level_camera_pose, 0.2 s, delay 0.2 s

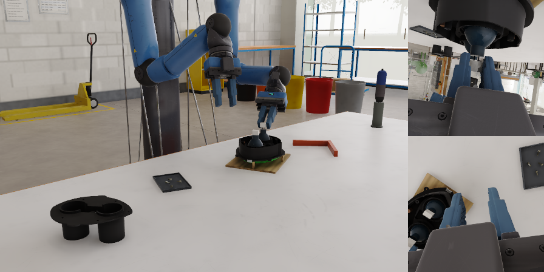R 58 183 1074, 7 92 -39, -94 -6 -33, 32. L 190 277 1213, -34 58 -74, 91 0 -42, 17. Base. Camera 389, 0 25 97, 100 1 0
R514546518507592461406494467032 L548569553466558426591500458017 B500500500

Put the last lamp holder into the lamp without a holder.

R515546518507592461406493468032 L548569553466558426591500458000
